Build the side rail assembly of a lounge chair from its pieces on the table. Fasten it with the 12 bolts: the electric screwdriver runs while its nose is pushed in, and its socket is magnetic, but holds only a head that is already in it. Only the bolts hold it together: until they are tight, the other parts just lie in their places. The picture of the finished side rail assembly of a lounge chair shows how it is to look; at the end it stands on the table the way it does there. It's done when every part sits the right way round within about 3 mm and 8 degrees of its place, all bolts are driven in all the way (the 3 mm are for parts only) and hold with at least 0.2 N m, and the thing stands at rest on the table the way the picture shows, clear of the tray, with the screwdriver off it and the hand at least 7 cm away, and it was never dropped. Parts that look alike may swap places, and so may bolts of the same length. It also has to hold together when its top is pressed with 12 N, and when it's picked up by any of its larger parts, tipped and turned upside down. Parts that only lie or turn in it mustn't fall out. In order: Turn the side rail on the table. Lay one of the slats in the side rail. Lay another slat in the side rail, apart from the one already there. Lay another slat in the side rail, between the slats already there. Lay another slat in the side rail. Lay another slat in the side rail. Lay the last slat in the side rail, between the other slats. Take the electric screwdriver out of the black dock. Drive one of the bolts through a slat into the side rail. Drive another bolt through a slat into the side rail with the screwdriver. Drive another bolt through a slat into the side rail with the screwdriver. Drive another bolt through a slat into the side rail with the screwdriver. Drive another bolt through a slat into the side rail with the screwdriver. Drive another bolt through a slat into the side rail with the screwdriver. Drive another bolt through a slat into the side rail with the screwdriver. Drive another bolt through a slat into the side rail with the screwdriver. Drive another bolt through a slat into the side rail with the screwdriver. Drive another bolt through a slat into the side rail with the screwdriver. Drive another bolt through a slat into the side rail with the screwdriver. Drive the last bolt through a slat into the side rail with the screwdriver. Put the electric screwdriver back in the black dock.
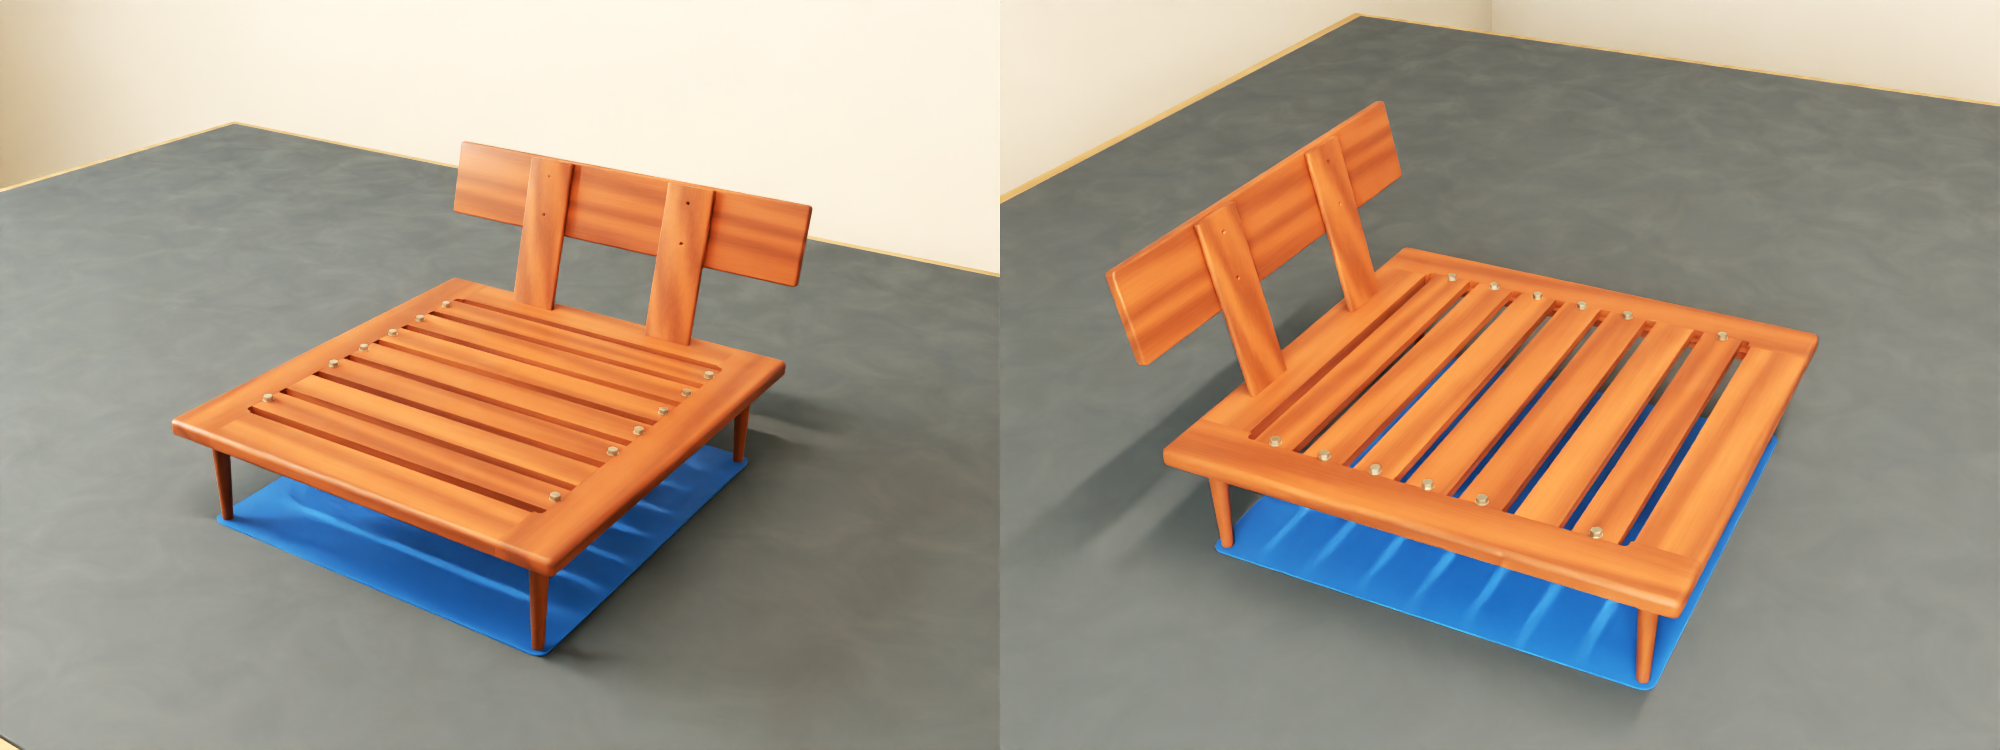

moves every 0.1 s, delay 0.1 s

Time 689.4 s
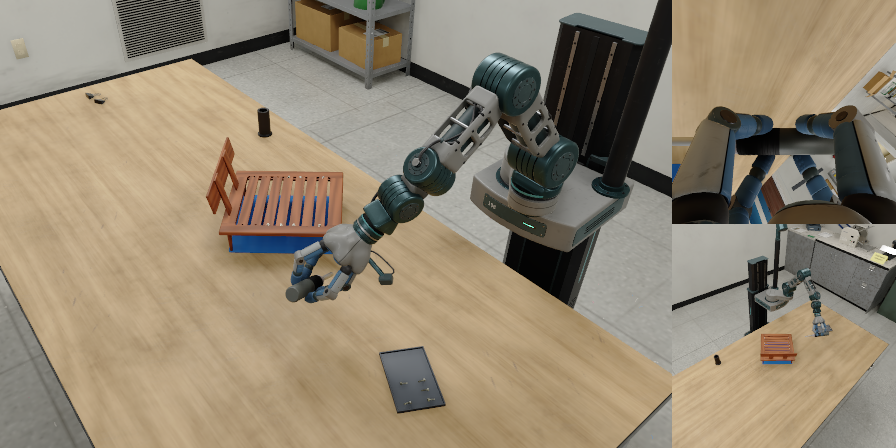C537 R486714474436574482430433476042t500469656i532500656m500530656r470500656e576619514

R539515467510475491500t498527487i474488488m488472485r539490475
R540513467509475491500t498527487i474488488m488472485r539490475
R543513467509474492500t498527487i474488488m488472485r539490475
R545513468509473492500t498527487i474488488m488472485r539490475
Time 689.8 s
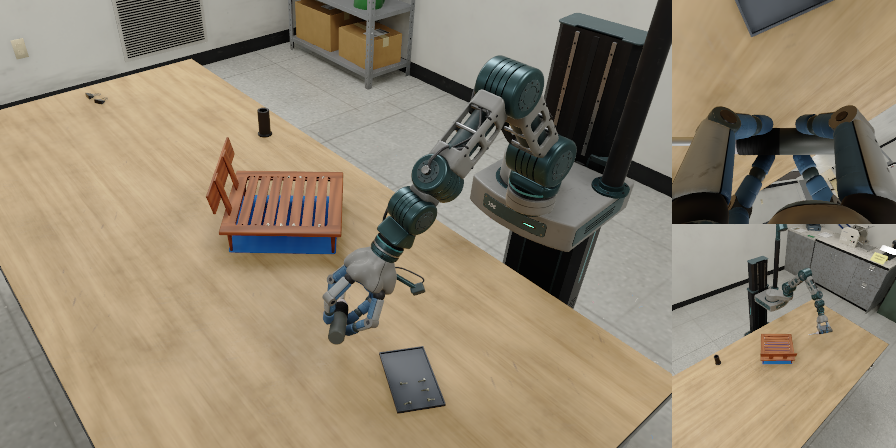C537 R501720461452584474435446447042t500469656i532500656m500530656r470500656e577619512

R547509472508472493500t498527487i474488488m488472485r539490475
R546504476507471493500t498527487i474488488m488472485r539490475
R546503480507471493500t498527487i474488488m488472485r539490475e507501494
R546504483507471494500t498527487i474488488m488472485r539490475
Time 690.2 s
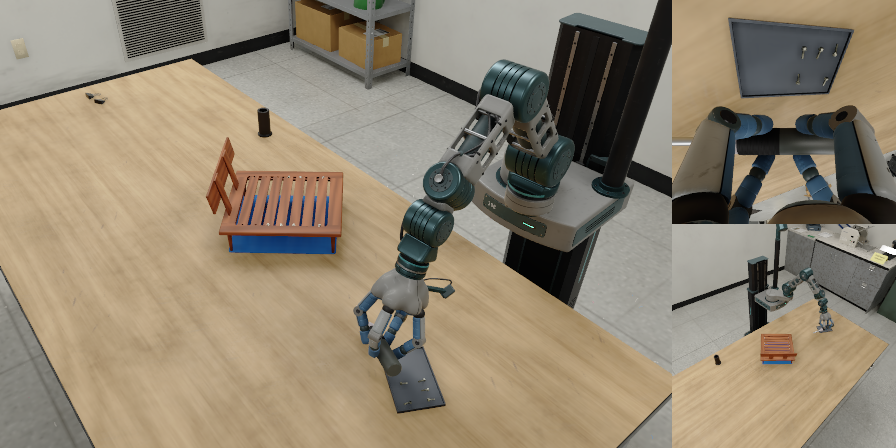C537 R523724448475592469462461416042t500469656i532500656m500530656r470500656e579620508

R548504485506470494500t498527487i474488488m488472485r539490475
R546501486505470494500t498527487i474488488m488472485r539490475
R544500489505470495500t498527487i474488488m488472485r539490475
R546499492505470495500t498527487i474488488m488472485r539490475
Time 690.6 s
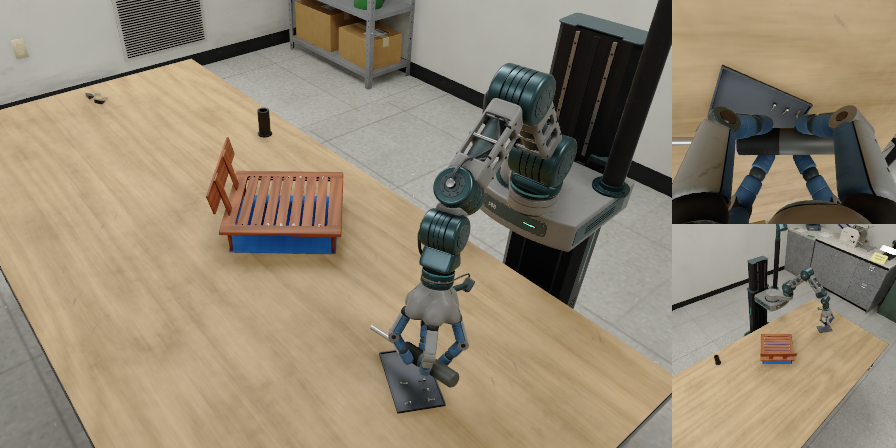C537 R541726442494595470494470405042t500469656i532500656m500530656r470500656e581620506

R546497495504470495500t498527487i474488488m488472485r539490475
R545496498503470495500t498527487i474488488m488472485r539490475
R543496500502470495500t498527487i474488488m488472485r539490475
R541496502502470495500t498527487i474488488m488472485r539490475
